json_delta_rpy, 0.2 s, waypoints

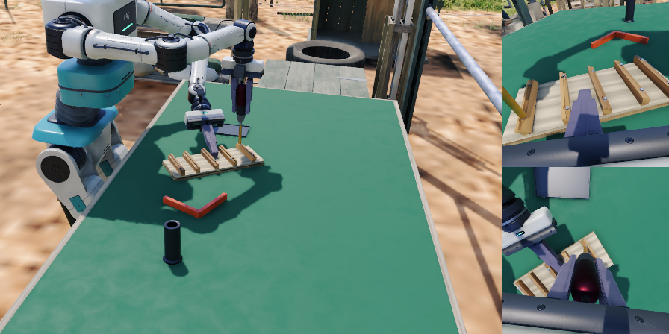R 524 -5 926, 1 1 -100, 99 -11 1, 33. L 450 -72 791, 41 -79 -45, -89 -45 0, 0. Base. Camera 729 -1654 1598, -9 88 -47, 99 13 6

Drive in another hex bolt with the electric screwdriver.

{"right": {"position": {"x": 0.0, "y": -1.3, "z": -5.0}, "rotation": {"roll": -0.3, "pitch": 0.7, "yaw": 0.0}, "grip": 0.00}, "left": {"position": {"x": -1.2, "y": 2.1, "z": -10.7}, "rotation": {"roll": 1.2, "pitch": 1.0, "yaw": 0.1}}}
